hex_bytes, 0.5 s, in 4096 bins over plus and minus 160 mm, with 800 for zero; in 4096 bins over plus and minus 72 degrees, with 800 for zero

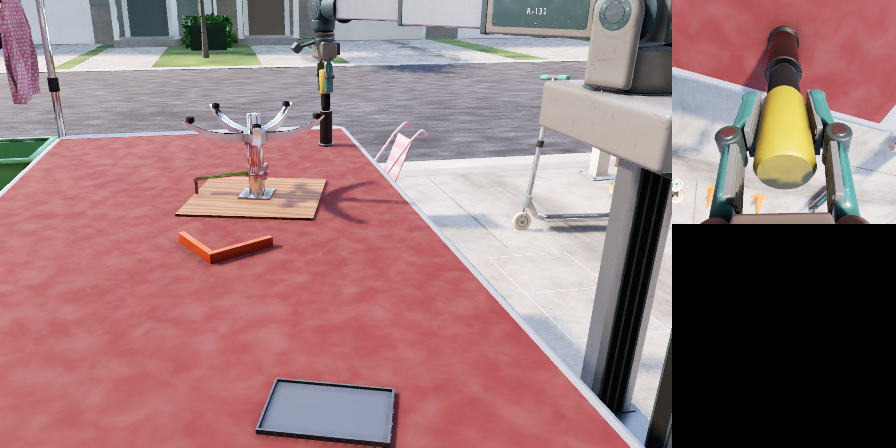R -34 273 1863, 1 100 1, -52 0 86, 34. Base. Camera 456, 0 36 93, 100 0 0

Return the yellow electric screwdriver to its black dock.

7FE80280D8008008007BD800800800
